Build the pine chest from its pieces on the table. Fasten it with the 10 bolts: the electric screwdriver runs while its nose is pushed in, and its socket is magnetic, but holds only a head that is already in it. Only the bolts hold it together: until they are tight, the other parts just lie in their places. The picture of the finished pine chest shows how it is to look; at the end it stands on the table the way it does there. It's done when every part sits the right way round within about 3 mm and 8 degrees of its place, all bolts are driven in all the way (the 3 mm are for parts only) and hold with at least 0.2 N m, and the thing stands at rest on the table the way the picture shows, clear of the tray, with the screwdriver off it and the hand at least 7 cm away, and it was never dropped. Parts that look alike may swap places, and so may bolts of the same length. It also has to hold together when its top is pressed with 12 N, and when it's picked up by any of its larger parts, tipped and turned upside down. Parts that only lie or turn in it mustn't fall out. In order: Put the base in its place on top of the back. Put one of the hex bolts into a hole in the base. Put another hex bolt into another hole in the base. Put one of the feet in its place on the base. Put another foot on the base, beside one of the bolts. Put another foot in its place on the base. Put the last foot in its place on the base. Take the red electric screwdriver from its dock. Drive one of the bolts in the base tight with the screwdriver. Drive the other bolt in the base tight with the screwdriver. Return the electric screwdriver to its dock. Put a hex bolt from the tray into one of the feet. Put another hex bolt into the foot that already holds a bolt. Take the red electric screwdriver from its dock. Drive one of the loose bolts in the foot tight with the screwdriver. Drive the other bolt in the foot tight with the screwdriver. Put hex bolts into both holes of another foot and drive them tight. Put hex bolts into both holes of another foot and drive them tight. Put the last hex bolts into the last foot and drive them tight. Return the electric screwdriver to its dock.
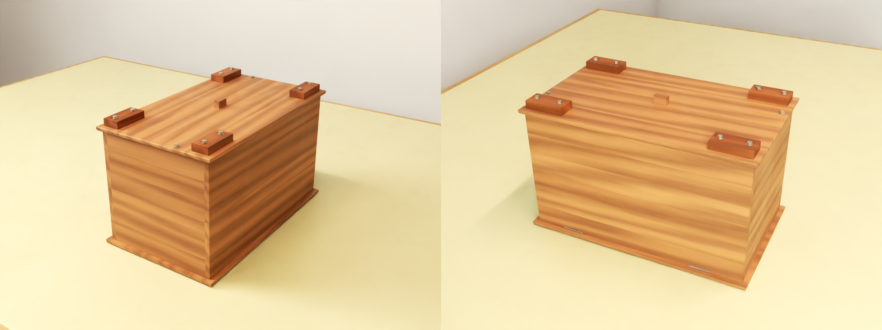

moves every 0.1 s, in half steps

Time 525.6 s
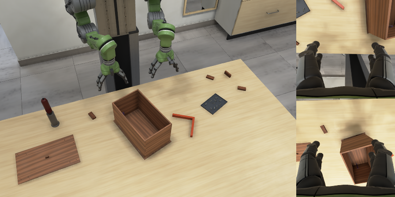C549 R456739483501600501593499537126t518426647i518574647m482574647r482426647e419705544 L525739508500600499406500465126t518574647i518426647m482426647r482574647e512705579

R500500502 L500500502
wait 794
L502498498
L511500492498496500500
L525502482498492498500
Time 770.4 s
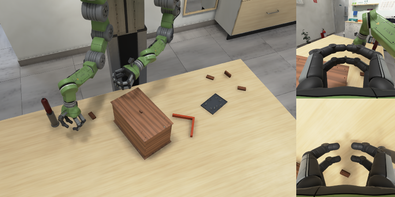C549 R405776436493597476405501531025t518480631i518520630m482520631r482480630e428735524 L463730471437511423423500563000t518507630i518494629m482494629r482507629e528737590

R502516502e500518500 L501516504e500518500
R500532502e500536500 L502532502e500536500
R500542502e500546500 L502542502e500546500
R500540502e500544500 L500540502e500542500
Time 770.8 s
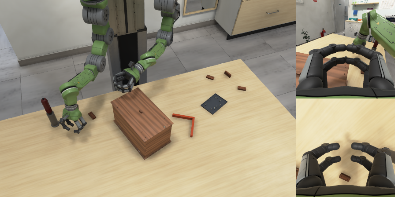C549 R405782436493597476405501531025t518480631i518520630m482520631r482480630e428741524 L464736471437511423423500563000t518507630i518494629m482494629r482507629e528743590

R502528502 L500530502
R502512502
hold
hold
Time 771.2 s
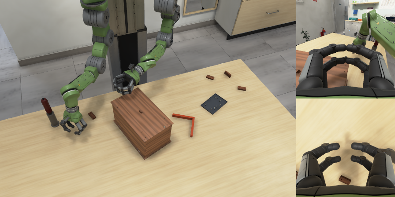C549 R405786436493597476405501531025t518480631i518520630m482520631r482480630e428745524 L463740471437511423423500563000t518507630i518494629m482494629r482507629e528746590

hold
R500498502
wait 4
R502498502
hold
L502506502
L502514502
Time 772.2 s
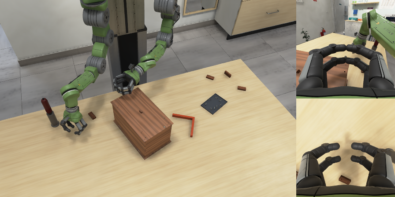C549 R405786436493597476405501531025t518480631i518520630m482520631r482480630e428745524 L463740471437511423423500563000t518507630i518494629m482494629r482507629e528747590

L502520502500498500500
L504526503
L501526504
L502522502
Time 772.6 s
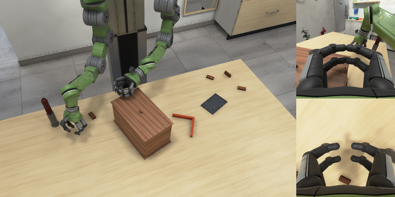C549 R405786436493597476405501531025t518480631i518520630m482520631r482480630e428745524 L464745471438511422422500563000t518507630i518494629m482494629r482507629e528748591

L502514502
L502506502
hold
hold
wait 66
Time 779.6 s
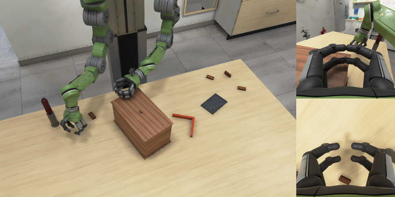C549 R405786436493597476405501531025t518480631i518520630m482520631r482480630e428745524 L464747471438511422422500563000t518507630i518494629m482494629r482507629e528749591

L501508504
L503518505
L503516505
hold
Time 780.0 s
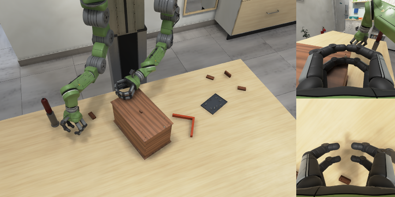C549 R405786436493597476405501531025t518480631i518520630m482520631r482480630e428745524 L464750471438511422422500563000t518507630i518494629m482494629r482507629e528750591

hold
L500498502
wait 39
L502502502
L502504502
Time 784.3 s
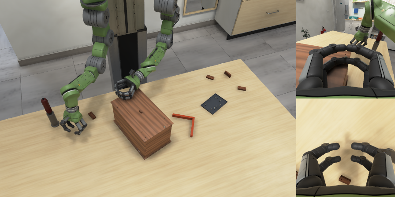C549 R405786436493597476405501531025t518480631i518520630m482520631r482480630e428745524 L464750471438511422422500563000t518507630i518494629m482494629r482507629e528750591

hold
hold
hold
hold
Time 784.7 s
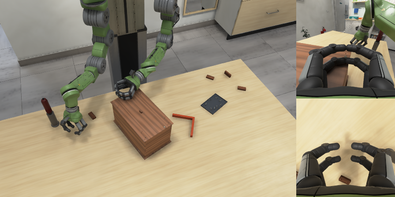C549 R405786436493597476405501531025t518480631i518520630m482520631r482480630e428745524 L464751471438511422422500563000t518507630i518494629m482494629r482507629e528750591

hold
hold
hold
hold
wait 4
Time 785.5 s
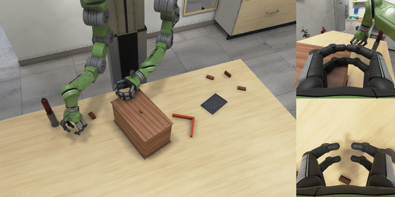C549 R405786436493597476405501531025t518480631i518520630m482520631r482480630e428745524 L464751471438511422422500563000t518507630i518494629m482494629r482507629e528750592

hold
hold
hold
hold
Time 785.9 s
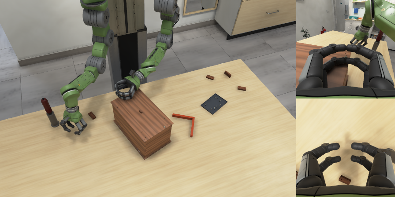C549 R405786436493597476405501531025t518480631i518520630m482520631r482480630e428745524 L464751471438511422422500563000t518507630i518494629m482494629r482507629e528750592

hold
L502502502
Lt500499500
Lm500502499
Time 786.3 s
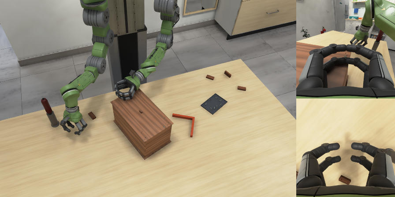C549 R405786436493597476405501531025t518480631i518520630m482520631r482480630e428745524 L464751471438511422422500563000t518507629i518495629m482494629r482507629e528750592

hold
Lt500502500i500498500m500499500r500501500
Lt500506501i500493501m500494501r500505501
Lt500507501i500491501m500492501r500507501
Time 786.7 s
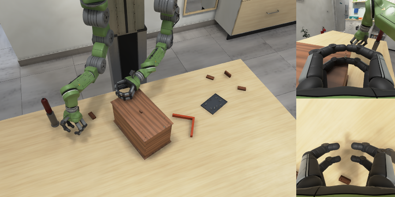C549 R405786436493597476405501531025t518480631i518520630m482520631r482480630e428745524 L464751471438511422422500563000t518509630i518493629m482493629r482508629e528750592

Li500493501r500506501
hold
Li500499501
hold
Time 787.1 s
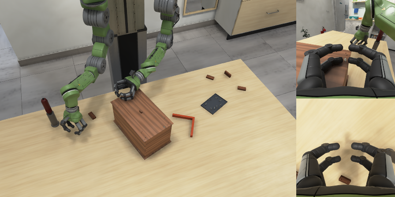C549 R405786436493597476405501531025t518480631i518520630m482520631r482480630e428745524 L464751471438511422422500563012t518514630i518486630m482486630r482514630e528750592

hold
L499494504
L499492504
L502494502
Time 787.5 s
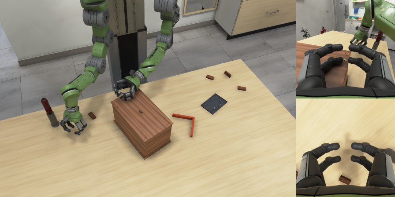C549 R405786436493597476405501531025t518480631i518520630m482520631r482480630e428745524 L464751471438511422422500563012t518514630i518486631m482486630r482514630e528750592

L502496502
hold
hold
hold
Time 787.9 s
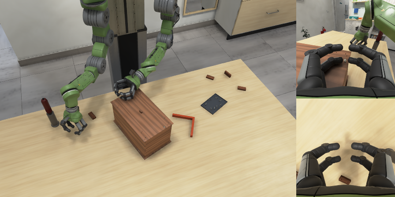C549 R405786436493597476405501531025t518480631i518520630m482520631r482480630e428745524 L464750471438511422422500563012t518514630i518486631m482486630r482514630e528750592

hold
hold
hold
hold
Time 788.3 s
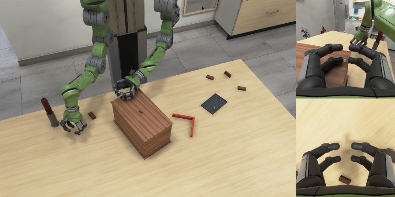C549 R405786436493597476405501531025t518480631i518520630m482520631r482480630e428745524 L464750471438511422422500563012t518514630i518486631m482486630r482514630e528750592

hold
hold
hold
hold
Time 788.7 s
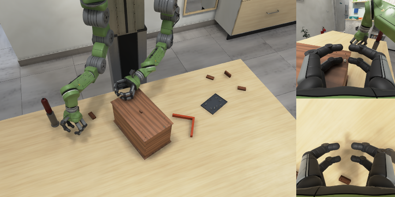C549 R405786436493597476405501531025t518480631i518520630m482520631r482480630e428745524 L464750471438511422422500563012t518514630i518486631m482486630r482514630e528750592

hold
hold
hold
hold
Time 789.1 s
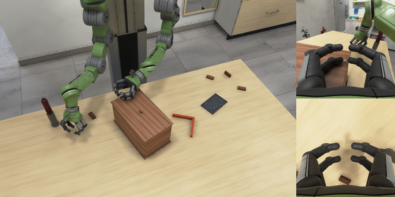C549 R405786436493597476405501531025t518480631i518520630m482520631r482480630e428745524 L464750471438511422422500563012t518514630i518486631m482486630r482514630e528750592

hold
hold
hold
hold
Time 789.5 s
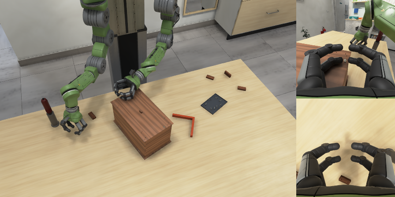C549 R405786436493597476405501531025t518480631i518520630m482520631r482480630e428745524 L464750471438511422422500563012t518514630i518486631m482486630r482514630e528750592

hold
hold
hold
hold
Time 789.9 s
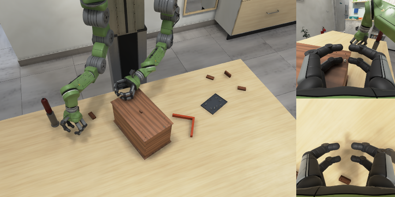C549 R405786436493597476405501531025t518480631i518520630m482520631r482480630e428745524 L464750471438511422422500563012t518514630i518486631m482486630r482514630e528750592

hold
hold
hold
hold
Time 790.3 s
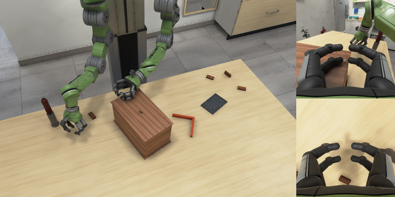C549 R405786436493597476405501531025t518480631i518520630m482520631r482480630e428745524 L464750471438511422422500563012t518514630i518486631m482486630r482514630e528750592

hold
hold
hold
hold
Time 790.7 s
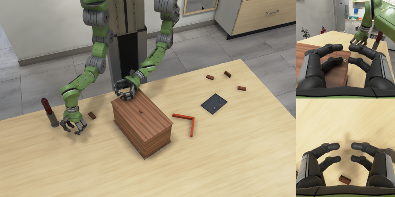C549 R405786436493597476405501531025t518480631i518520630m482520631r482480630e428745524 L464750471438511422422500563012t518514630i518486631m482486630r482514630e528750592

hold
hold
hold
hold
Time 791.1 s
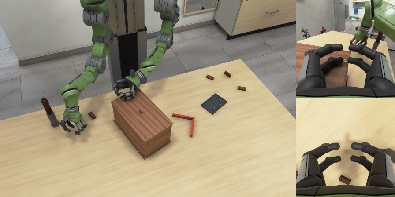C549 R405786436493597476405501531025t518480631i518520630m482520631r482480630e428745524 L464750471438511422422500563012t518514630i518486631m482486630r482514630e528750592

hold
hold
hold
hold
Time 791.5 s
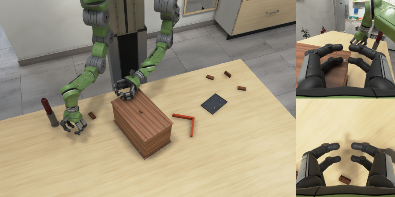C549 R405786436493597476405501531025t518480631i518520630m482520631r482480630e428745524 L464750471438511422422500563012t518514630i518486631m482486630r482514630e528750592

hold
hold
hold
hold
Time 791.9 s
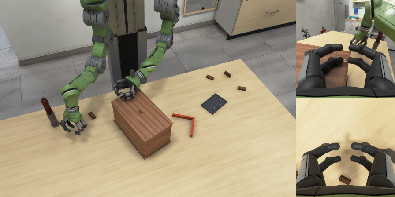C549 R405786436493597476405501531025t518480631i518520630m482520631r482480630e428745524 L464750471438511422422500563012t518514630i518486631m482486630r482514630e528750592

hold
hold
hold
hold
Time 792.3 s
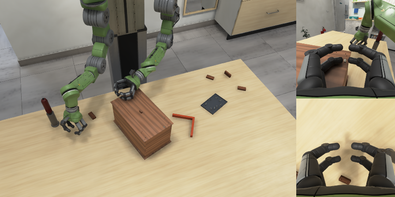C549 R405786436493597476405501531025t518480631i518520630m482520631r482480630e428745524 L464750471438511422422500563012t518514630i518486631m482486630r482514630e528750592

hold
hold
hold
hold
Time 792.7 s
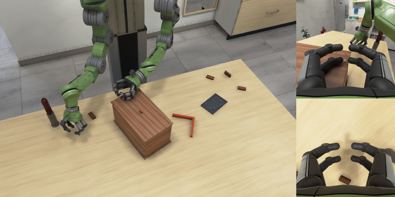C549 R405786436493597476405501531025t518480631i518520630m482520631r482480630e428745524 L464750471438511422422500563012t518514630i518486631m482486630r482514630e528750592

hold
hold
hold
hold
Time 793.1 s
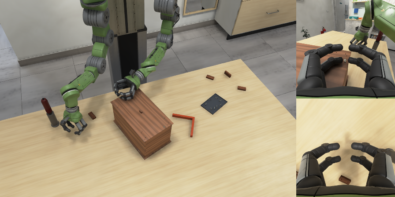C549 R405786436493597476405501531025t518480631i518520630m482520631r482480630e428745524 L464750471438511422422500563012t518514630i518486631m482486630r482514630e528750592

hold
hold
hold
hold
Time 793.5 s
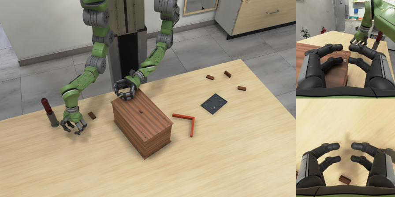C549 R405786436493597476405501531025t518480631i518520630m482520631r482480630e428745524 L464750471438511422422500563012t518514630i518486631m482486630r482514630e528750592

hold
hold
hold
hold
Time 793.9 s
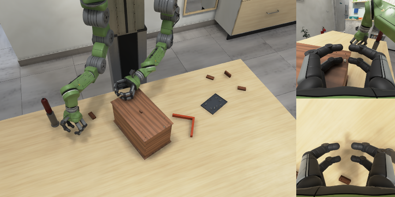C549 R405786436493597476405501531025t518480631i518520630m482520631r482480630e428745524 L464750471438511422422500563012t518514630i518486631m482486630r482514630e528750592

hold
hold
hold
hold
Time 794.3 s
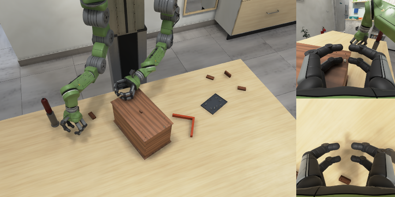C549 R405786436493597476405501531025t518480631i518520630m482520631r482480630e428745524 L464750471438511422422500563012t518514630i518486631m482486630r482514630e528750592

hold
hold
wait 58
L502494502
L504488501
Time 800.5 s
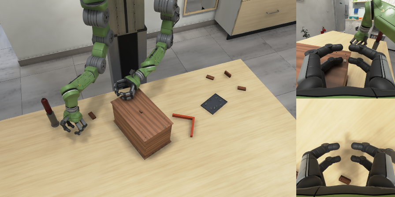C549 R405786436493597476405501531025t518480631i518520630m482520631r482480630e428745524 L464750471438511422422500563012t518514630i518486631m482486630r482514630e528750592

L505476493499500496500
L508460477496498489500
L513452456491496478500t500501500i500499500
L519454432489496466500e480490434
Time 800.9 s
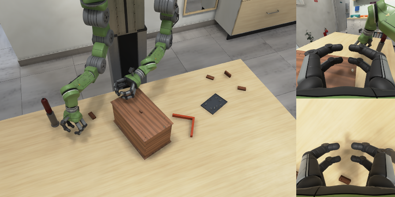C549 R405786436493597476405501531025t518480631i518520630m482520631r482480630e428745524 L466742464440514421422512561012t518514630i518486631m482486630r482514630e527747587

L526462417487496453500m500499500r500501500
L535472408486494447500
L545484410489494445500t500501500i500499500m500498500r500502500
L555490414490496450500r500501500
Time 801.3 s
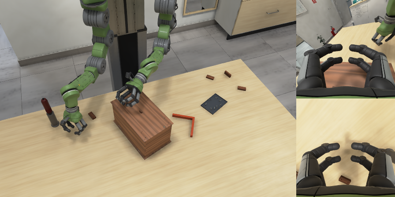C549 R405786436493597476405501531025t518480631i518520630m482520631r482480630e428745524 L474738445450527417431545556014t518515630i518485631m482485630r482515630e522744570

L568496420493496456500t500502500i500499500r500501500
L580502430494498461500
L592506446496498463500i500499499m500499500r500501500
L599506464498500465500
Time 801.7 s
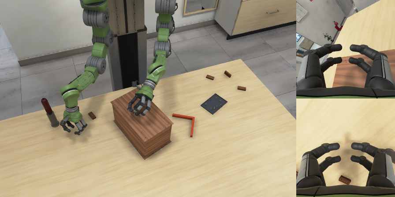C549 R405786436493597476405501531025t518480631i518520630m482520631r482480630e428745524 L491739430460536416446565553017t518517630i518484630m482484630r482516630e523741556

L602506482499500469500i500499500r500501500
L606506499500500474500
L606504509502500478500
L607502515502500478500
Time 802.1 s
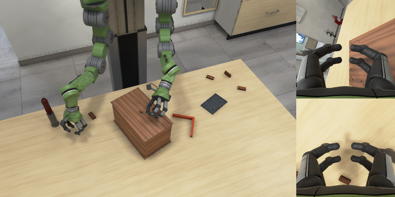C549 R405786436493597476405501531025t518480631i518520630m482520631r482480630e428745524 L510740429465542416458573554017t518517630i518483630m482483630r482517631e528740554

L607502517501500480500t500501500i500499500m500499500r500501500
L606504519501500482500
L606506523501500484500
L607508530503502484500
